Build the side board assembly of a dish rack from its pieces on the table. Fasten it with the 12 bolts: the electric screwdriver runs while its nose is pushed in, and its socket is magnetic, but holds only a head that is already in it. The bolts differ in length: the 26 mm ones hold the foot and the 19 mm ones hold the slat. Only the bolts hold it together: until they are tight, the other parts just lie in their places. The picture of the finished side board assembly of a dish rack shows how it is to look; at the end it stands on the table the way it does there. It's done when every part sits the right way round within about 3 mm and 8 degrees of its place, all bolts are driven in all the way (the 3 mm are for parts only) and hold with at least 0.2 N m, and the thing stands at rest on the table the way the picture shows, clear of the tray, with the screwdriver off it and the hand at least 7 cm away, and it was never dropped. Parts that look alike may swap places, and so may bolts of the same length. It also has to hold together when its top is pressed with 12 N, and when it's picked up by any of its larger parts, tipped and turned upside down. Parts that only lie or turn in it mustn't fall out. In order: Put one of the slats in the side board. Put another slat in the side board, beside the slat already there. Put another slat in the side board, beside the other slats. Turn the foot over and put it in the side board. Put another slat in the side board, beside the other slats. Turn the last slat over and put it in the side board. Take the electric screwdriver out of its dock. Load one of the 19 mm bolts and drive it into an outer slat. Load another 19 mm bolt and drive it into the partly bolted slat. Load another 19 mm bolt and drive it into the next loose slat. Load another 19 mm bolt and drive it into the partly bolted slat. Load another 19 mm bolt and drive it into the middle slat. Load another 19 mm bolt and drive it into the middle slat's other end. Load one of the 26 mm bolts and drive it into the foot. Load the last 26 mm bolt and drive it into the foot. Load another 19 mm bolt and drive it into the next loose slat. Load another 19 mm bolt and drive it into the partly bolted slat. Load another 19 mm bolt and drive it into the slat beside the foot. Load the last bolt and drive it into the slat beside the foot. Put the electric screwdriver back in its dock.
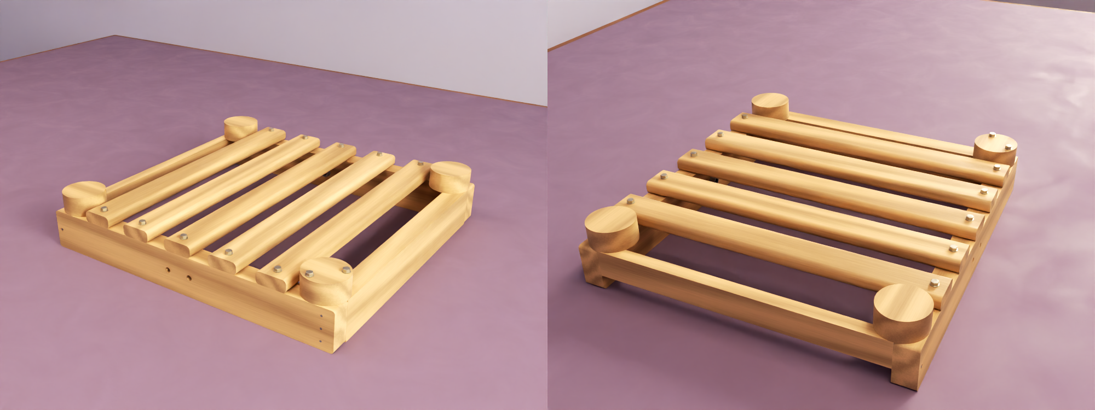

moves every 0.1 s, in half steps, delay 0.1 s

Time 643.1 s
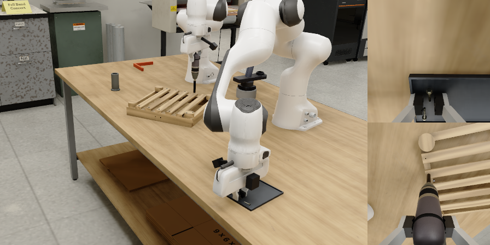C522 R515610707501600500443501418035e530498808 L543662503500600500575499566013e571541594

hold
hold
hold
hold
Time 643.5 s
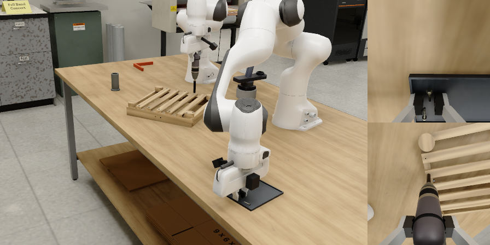C522 R515610707501600500443501418035e530498808 L543662503500600500575499566013e571541594

L500500500500500500493
hold
hold
hold
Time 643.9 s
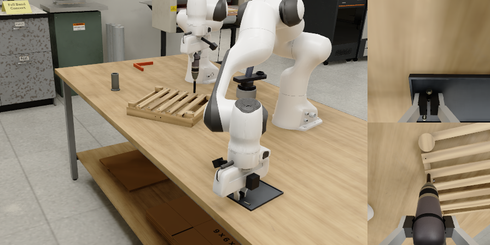C522 R515610707501600500443501418035e530498808 L543662503500600500575499566003e571541594

L500500500500500500495
R502508501
hold
hold
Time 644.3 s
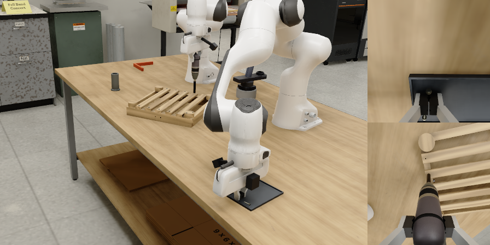C522 R515611707501600500443500418035e530498808 L543662503500600500575499566001e571541594

L500498500
L500492500
L499482504
L495464515506500502500
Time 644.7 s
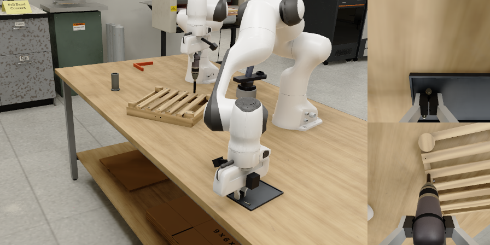C522 R515611707501600500443500418035e530498808 L543660503500600500575500566001e571541594

L492450528512502505500
L489436546516504509500
L488432566522504511500
L484432579529504515500
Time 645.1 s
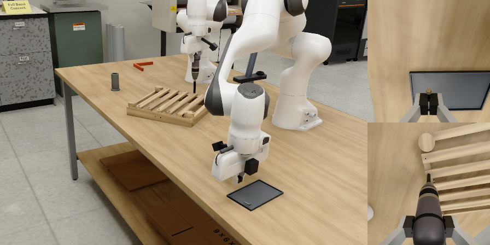C522 R515611708501600500443500418035e530498808 L541648512495599510577497564001e576529599

R500506500 L481436589534506516500
L477440597535506517500
L476444601537506519500
L479452604540506521500
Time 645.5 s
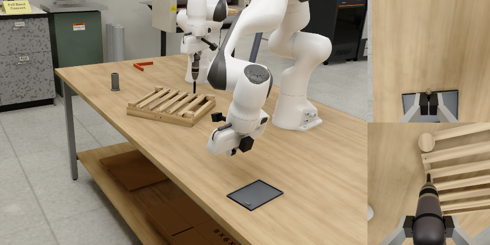C522 R515611707501600500443501418035e530498807 L537635532484593533580493560001e583519606

R500506500 L478458608538508523500
L478464611540506524500
L476468614541506523500
L476474614543506524500
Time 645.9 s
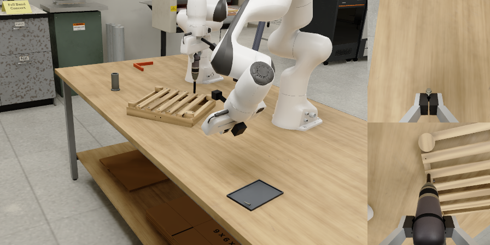C522 R515611707501600500443501418035e530498807 L533628552473579555583491554001e587514610

L474476612542506525500
L474484612540504527500
R502508501 L474490612539504526500
L476498614539504526500
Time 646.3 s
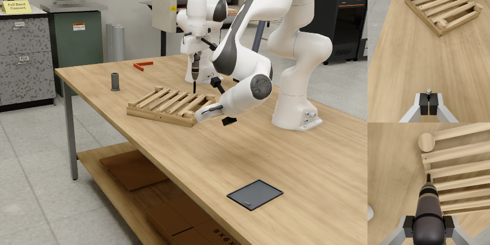C522 R515611707501600500443501418035e530498807 L527624575463555575587492549001e589512612

L476504614540504527500
L477514612540502527500
L479524606537502524500
L480532599534502522500
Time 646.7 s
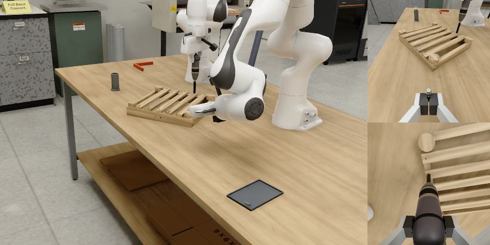C522 R515611707501600500443500418035e530498807 L522625599458526587589496545001e587514610

L480536591530500521500
L480530578525500517500
L482522564518500510500
L486514544509500505500
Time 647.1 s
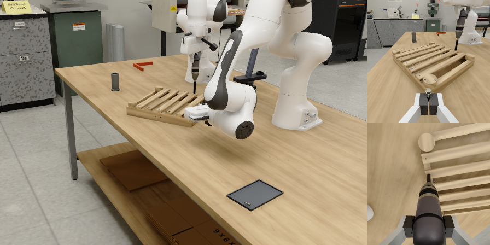C522 R515611707501600500443500418035e530498807 L518631616457503590590500543001e581522604

L490508523
R500500500 L495502509
R499494502
R499496502498496499500
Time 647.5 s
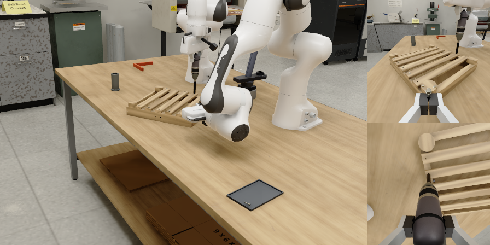C522 R515610707501600500443501418035e530498808 L517633621456500590590500544001e578524603

R502500501500492500500 L500500500
R500492500500494500500
R502484501
R500480500
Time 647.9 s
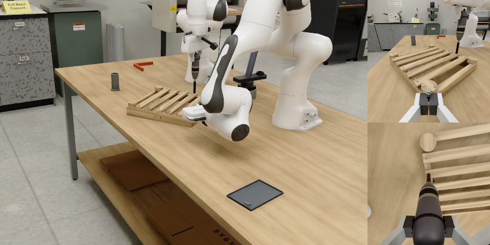C522 R515610708501600499446500416035e530498808 L517633621456500590590500544001e578524604

R501484498
R500492500
hold
hold
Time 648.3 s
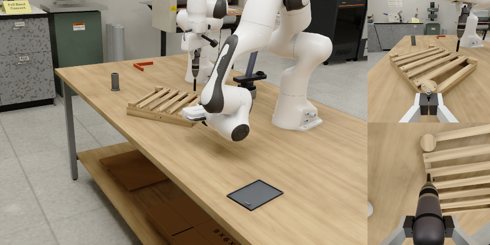C522 R515607708501600500446500416035e530498810 L517633621456500590590500544001e578524603

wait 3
R500496500
R500490497
R499480492500498500500
R500470479
R501464459500498500500
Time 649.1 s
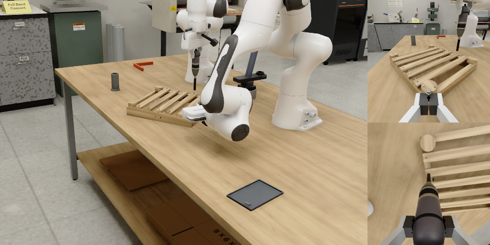C522 R515606707501600500447500415035e531498811 L517633621456500590590500544001e578524603

R500466433500498500500
R500468415500496500500
R500470402500494500500
R503472396
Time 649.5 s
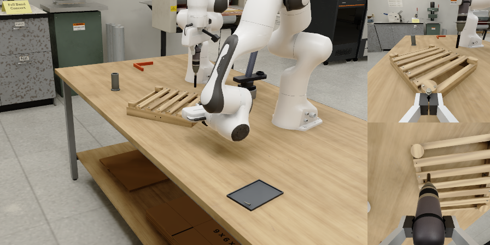C522 R515599694501600500448501414035e528498802 L517633621456500590590500544001e578524604

R503474396497496500500
R503474396497494500500
R502472393497494500500
R502472393498494499500
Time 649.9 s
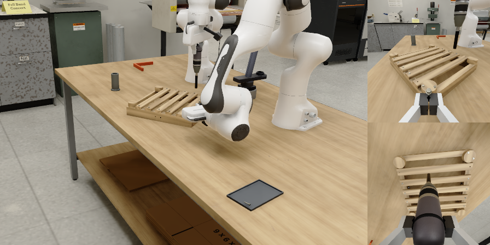C522 R515593673501600500452501412035e521500785 L517633621456500590590500544001e578524604

R501472395497494500500
R500474397497496500500
R500476397499496502500
R500476397499494502500
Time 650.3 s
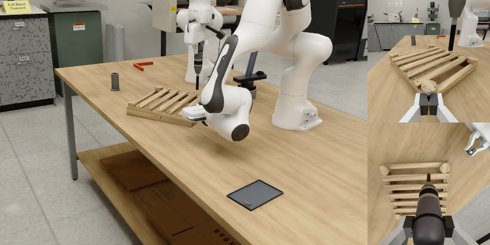C522 R516588651501600500455501411035e515507767 L517633621456500590590500544001e578524604

R501480401497494500500
R501482411497496500500
R501492432
R502500452497498500500
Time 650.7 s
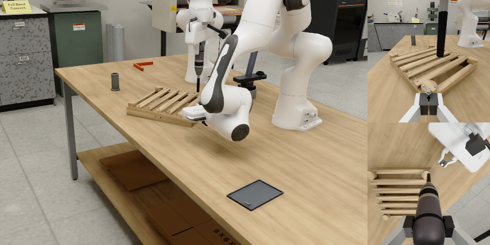C522 R516584630501600500459501409035e513520750 L517633621456500590590500544001e578524604

R501506474
R499506492
hold
hold
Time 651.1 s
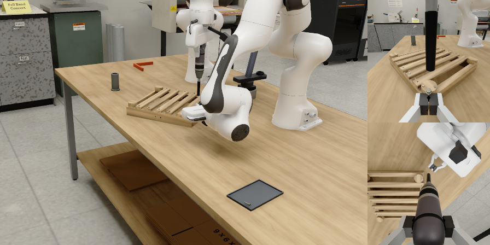C522 R516585624501600499459500409035e513525744 L517633621456500590590500544001e578524604

hold
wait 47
R501498498
R502502494
R504508490
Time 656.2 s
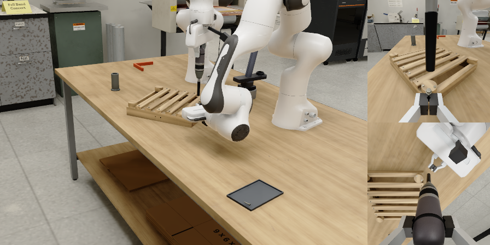C522 R516585624501600499459500409035e513525744 L517633621456500590590500544001e578524604

R505514485
R505516485
R505512491
R501506496
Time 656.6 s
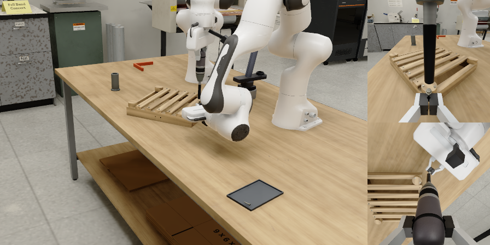C522 R517588621501600499459500409035e513529742 L517633621456500590590500544001e578524604

R500500497 L500498500
R500502500
R500502500
R500502500
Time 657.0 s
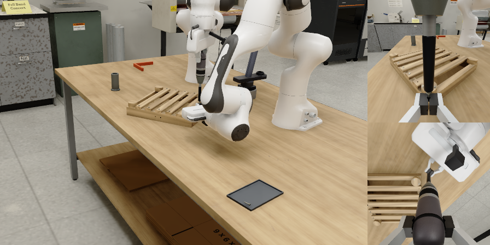C522 R517589621501600499459500409035e513529741 L517632621456500590590500544001e578523604

hold
R499502502
R499504502
R500506500
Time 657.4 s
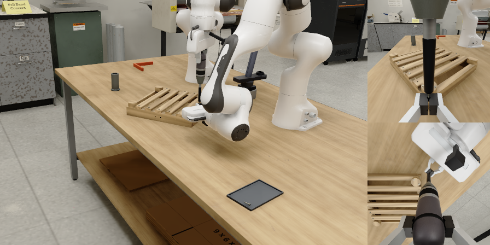C522 R517589621501600499459500409035e513529741 L517633621456500590590500544001e578523604

R500510500
R500514500
R500514500
R500514500
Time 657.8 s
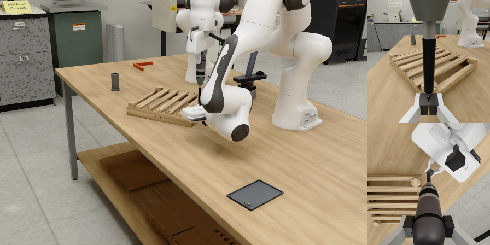C522 R517590621501600499459500409035e513529741 L517633621456500590590500544001e578524603

hold
R500508500
R500502500
R500496500
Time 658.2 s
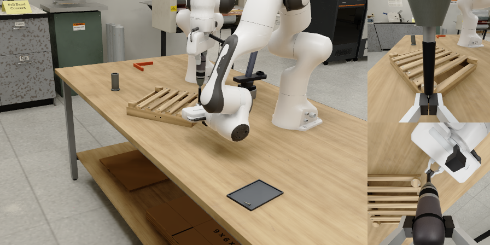C522 R517591620501600499459500409035e513530741 L517633621456500590590500544001e578524604

hold
R500500500
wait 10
L500500500500500500514
L500500500500500500510
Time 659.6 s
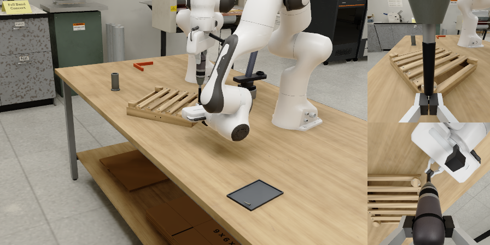C522 R517590620501600499459500409035e513530741 L517633621456500590590500544001e578523604

hold
hold
hold
hold
R500494500 L503500497
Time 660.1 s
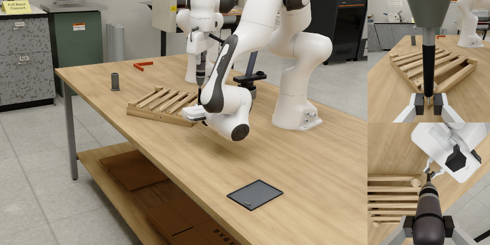C522 R517591620501600499459500409035e513530741 L517633621456500590590500544011e578523604

R499494502 L505500491
R493494508500506500500 L508502478496500505505
R483500520500518500500 L513504461486500509500
R467506535500532500500 L517506441473502519500
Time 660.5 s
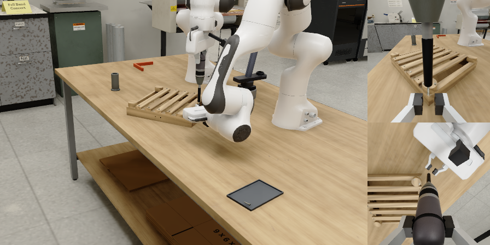C522 R516590622501600499456500410035e513529741 L518633618456501590590503544016e579524603

R453516552500546500500 L523508422459506528497
R442524561501554498500e496452547 L525514410449510538500
R442530564501556498500 L524518402439512543500
R450530557500548500500 L523518401435518544500
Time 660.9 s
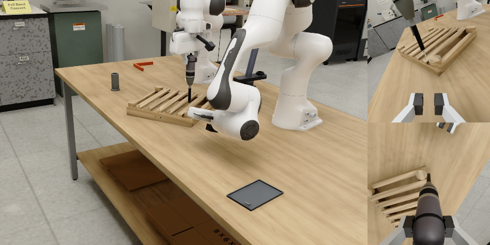C522 R506595632501600499428500430035e511520750 L523635601458519589587536533013e582522602

R463526542500534500500 L522516398435522544500
R478520526501520498500 L522518398436528543500
R491514511 L525520395436532540500
R497508503502502501500 L522518395437536536500
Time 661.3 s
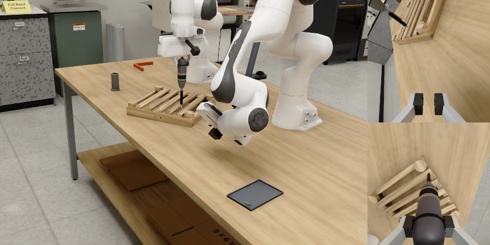C522 R499600640501600499414501448035e511515756 L528639580462546580571570494013e585521602

L524518393439540534500
R500498500 L522518395440546533500
L525518395440550530500
L525516395442554527500
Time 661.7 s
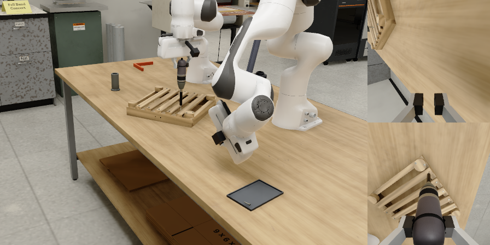C522 R499601640501600499414500448035e511515755 L533643557470570565542571443013e587522600

L525516395443556522500
L524516396447558518500
L522516395449562514500
L525516395451564511500
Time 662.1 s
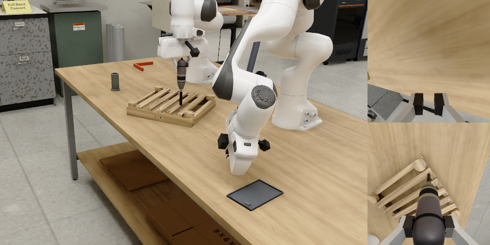C522 R499601640501600499414500448035e511515755 L538646535480587544500545411013e587524597

L524516396452566506500
L524516396455566503500
L522516398457568497500
L524518405463562494500
